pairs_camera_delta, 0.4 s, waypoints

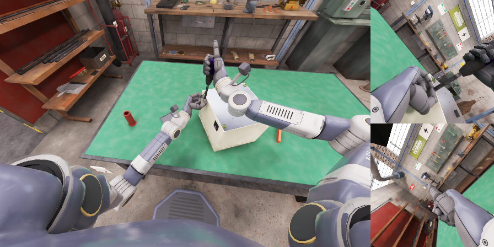R 49 -249 477, -87 -45 17, 48 -76 44, 0, tips 66 95 80, 21 37 71, 6 31 63, -11 29 60, -29 43 74. L 105 -123 610, 96 -27 7, 26 78 -56, 0, tips 18 -40 106, 19 -53 107, 7 -44 65, -10 -42 58, -22 -41 53. Base. Camera 1377, 0 -58 -82

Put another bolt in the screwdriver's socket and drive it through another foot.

R: position x=+2 y=+0 z=+0 rotation rx=+0.2 ry=+0.0 rz=+0.0 thumb thumb_x=-1 thumb_y=+1 thumb_z=+0 index index_x=+0 index_y=+0 index_z=-3 middle middle_x=+0 middle_y=+3 middle_z=-4 ring ring_x=+0 ring_y=+1 ring_z=-3 little little_x=+0 little_y=+0 little_z=-1 | L: position x=+1 y=+0 z=+0 rotation rx=+0.1 ry=+0.0 rz=+0.0 thumb thumb_x=+1 thumb_y=-2 thumb_z=-1 index index_x=+1 index_y=+3 index_z=-2 middle middle_x=+0 middle_y=+0 middle_z=+0 ring ring_x=+0 ring_y=+0 ring_z=+0 little little_x=+0 little_y=+0 little_z=+1 | base forward=+0 left=+0 turn_left=+0.0
